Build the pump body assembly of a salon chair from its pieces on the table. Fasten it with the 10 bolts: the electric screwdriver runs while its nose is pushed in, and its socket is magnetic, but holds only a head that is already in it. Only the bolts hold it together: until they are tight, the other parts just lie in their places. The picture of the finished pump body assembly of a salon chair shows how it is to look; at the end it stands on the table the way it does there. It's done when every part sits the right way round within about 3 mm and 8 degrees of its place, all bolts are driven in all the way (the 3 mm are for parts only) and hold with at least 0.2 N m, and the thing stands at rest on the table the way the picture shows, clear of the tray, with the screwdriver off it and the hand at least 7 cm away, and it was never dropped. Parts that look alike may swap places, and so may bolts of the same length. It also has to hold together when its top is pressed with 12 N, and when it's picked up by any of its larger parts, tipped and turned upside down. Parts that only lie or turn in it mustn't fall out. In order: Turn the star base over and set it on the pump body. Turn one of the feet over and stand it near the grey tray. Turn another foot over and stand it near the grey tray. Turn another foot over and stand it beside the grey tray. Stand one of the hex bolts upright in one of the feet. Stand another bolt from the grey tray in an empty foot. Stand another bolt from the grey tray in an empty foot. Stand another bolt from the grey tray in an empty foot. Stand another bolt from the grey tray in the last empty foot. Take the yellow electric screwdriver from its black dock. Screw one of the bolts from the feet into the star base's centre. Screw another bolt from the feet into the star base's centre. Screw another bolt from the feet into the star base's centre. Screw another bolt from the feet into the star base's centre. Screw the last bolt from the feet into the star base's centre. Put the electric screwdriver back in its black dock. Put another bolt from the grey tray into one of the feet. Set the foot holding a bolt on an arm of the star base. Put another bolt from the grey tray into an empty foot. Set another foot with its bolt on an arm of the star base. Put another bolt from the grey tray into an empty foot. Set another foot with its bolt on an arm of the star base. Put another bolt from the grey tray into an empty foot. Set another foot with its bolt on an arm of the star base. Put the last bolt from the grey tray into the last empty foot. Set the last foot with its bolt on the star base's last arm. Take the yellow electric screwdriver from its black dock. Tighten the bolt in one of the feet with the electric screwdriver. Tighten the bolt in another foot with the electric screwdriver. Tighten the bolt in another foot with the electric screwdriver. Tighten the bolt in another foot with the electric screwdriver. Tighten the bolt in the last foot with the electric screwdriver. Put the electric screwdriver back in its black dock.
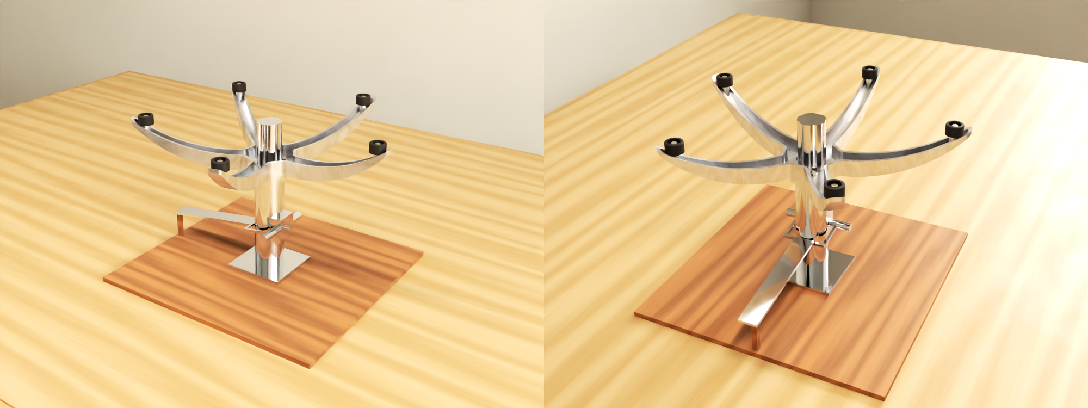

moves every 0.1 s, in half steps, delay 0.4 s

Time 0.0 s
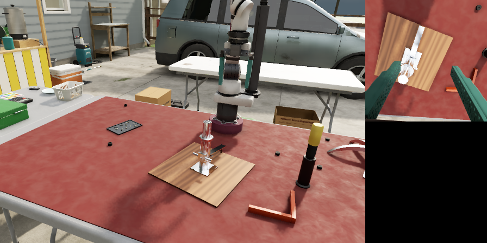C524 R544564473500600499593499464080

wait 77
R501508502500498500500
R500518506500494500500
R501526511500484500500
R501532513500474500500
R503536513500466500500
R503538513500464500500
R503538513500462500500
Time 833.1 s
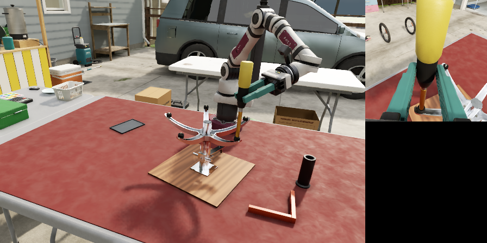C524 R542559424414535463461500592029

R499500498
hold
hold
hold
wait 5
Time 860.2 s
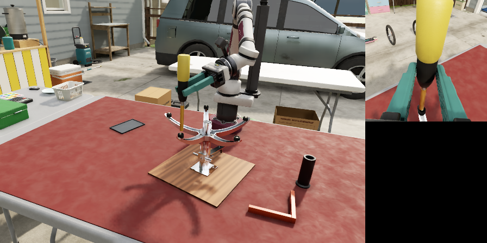C524 R500556426419535453450500587029

R502502500
R505500503
hold
hold
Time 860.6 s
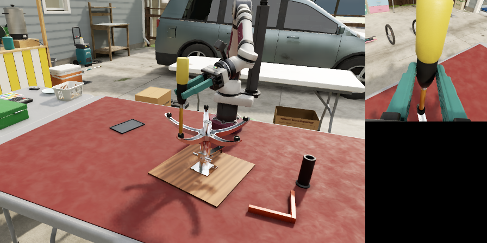C524 R499559426419535454450500587029

hold
R502502500
hold
hold
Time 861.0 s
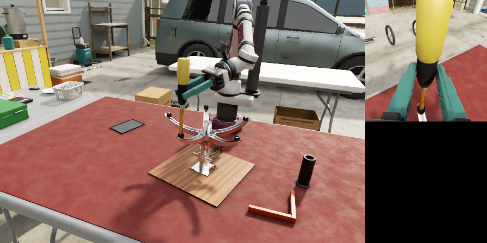C524 R499559426419535453450500587029

R500502500
hold
R498504500
hold
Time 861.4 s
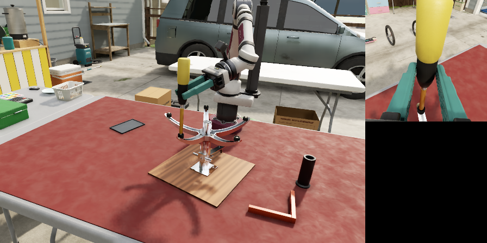C524 R499559426419535453450500587029

hold
R502502500
hold
hold
hold
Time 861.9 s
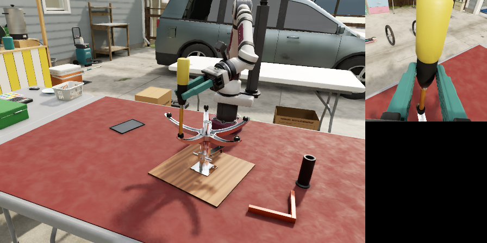C524 R499559426419535453450500587029

hold
hold
hold
hold
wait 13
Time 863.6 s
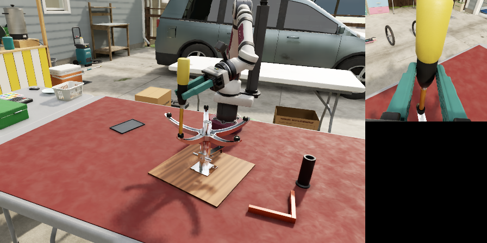C524 R499559426418534453450500587029

R500506500
R500510500
hold
R502508500
R502508500
R500508500
hold
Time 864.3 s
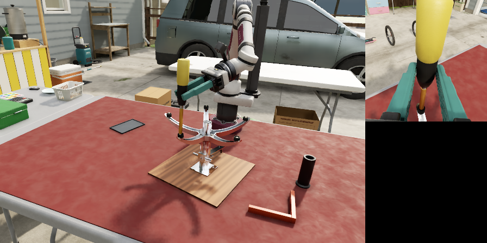C524 R499559426418534453450500587029

hold
hold
hold
hold
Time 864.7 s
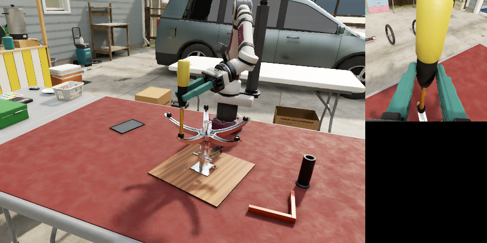C524 R499560426419535453450500587029

hold
hold
hold
hold
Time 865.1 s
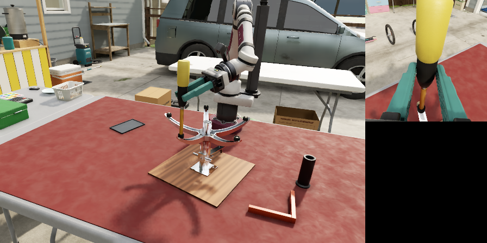C524 R499560426419535453450500587029

hold
hold
R500506500
hold
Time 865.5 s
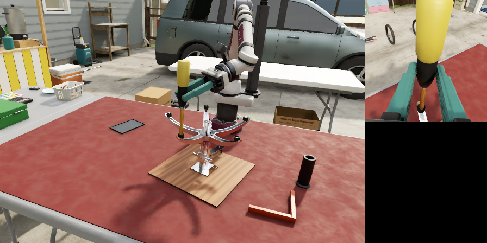C524 R499560426419535453450500587029

hold
hold
hold
hold
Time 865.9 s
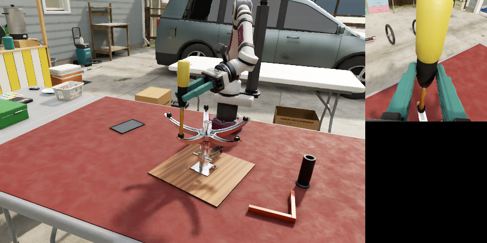C524 R499561426419535453450500587029

hold
hold
hold
R498506500
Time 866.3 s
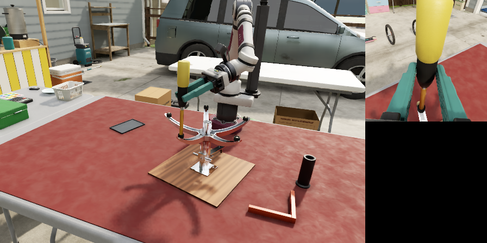C524 R499561426419535453450500587029

hold
R500504500
hold
hold
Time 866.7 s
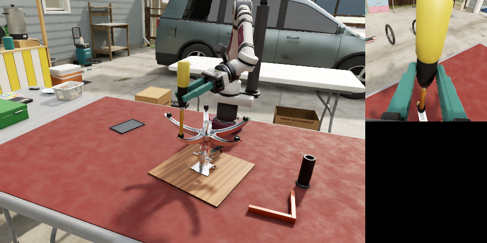C524 R499561426419535453450500587029

R498506500
hold
hold
hold
